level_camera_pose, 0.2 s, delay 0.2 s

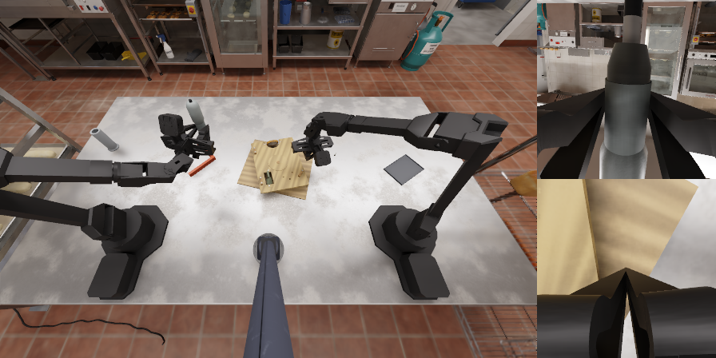R 161 603 444, -1 100 0, 98 1 20, 0. L -213 413 436, 21 13 97, -98 0 21, 29. Head 0 60. Camera 1412, 0 87 50, 100 0 0
R540651361499600500598501520000 L447603359521513597402500521029 E500500

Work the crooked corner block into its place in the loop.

R540655361500600500598500520000 L447603359521513597402500521019
